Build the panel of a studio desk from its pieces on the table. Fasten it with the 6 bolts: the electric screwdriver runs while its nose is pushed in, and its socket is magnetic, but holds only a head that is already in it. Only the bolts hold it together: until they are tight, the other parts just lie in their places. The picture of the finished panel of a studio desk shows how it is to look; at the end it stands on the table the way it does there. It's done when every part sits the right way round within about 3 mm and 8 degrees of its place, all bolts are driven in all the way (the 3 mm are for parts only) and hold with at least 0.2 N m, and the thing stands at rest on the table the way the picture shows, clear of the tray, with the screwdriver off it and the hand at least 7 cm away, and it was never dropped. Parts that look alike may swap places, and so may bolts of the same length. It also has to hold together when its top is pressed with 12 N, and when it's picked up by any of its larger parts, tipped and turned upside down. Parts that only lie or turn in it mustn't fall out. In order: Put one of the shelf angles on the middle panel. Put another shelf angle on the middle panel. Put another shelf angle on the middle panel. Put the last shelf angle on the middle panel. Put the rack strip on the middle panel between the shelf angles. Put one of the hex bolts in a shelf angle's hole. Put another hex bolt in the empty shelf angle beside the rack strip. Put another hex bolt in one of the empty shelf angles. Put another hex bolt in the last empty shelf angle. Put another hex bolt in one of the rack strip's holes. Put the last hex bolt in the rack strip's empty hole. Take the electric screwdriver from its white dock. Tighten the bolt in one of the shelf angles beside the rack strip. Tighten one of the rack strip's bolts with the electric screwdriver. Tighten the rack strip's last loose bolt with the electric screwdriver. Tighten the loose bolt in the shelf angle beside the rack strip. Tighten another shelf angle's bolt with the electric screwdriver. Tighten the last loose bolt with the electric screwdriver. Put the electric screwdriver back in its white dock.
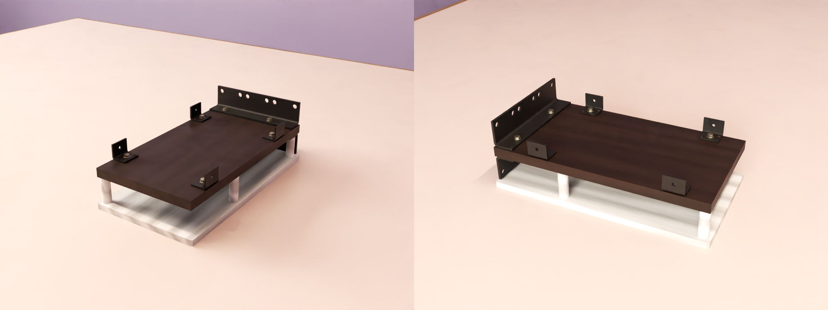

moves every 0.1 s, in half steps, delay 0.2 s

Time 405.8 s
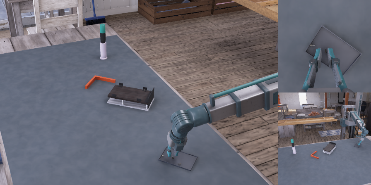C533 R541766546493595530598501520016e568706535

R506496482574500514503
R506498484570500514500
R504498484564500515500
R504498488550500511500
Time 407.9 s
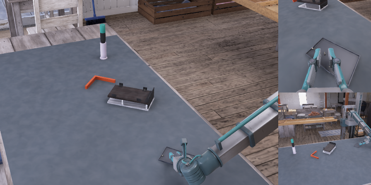C533 R543766541481542589598501521019e574732501

R494522518500496500489
R494526518
R496526516
R498520510
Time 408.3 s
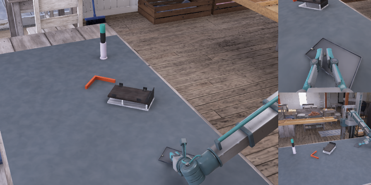C533 R543767543480542588597501522011e574733503

R500512504
hold
R500506500
hold
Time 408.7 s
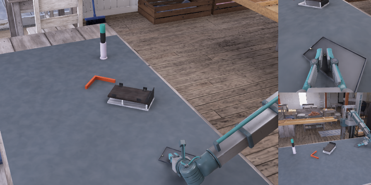C533 R542771545479542588597501523011e574737505

hold
hold
hold
R500506500500500500495
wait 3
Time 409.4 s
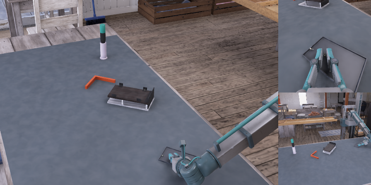C533 R542771545479541588597501523011e574737505

hold
R498506500498498498497
hold
hold
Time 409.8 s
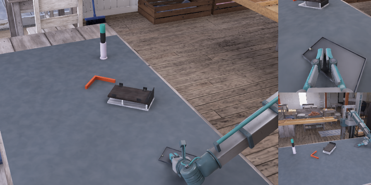C533 R543771545479541589597501523006e574737505

R498506500498500500500
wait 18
R498504500
R500502500
R498496502498500500500
R496488508496502504500
R492480518494506510500
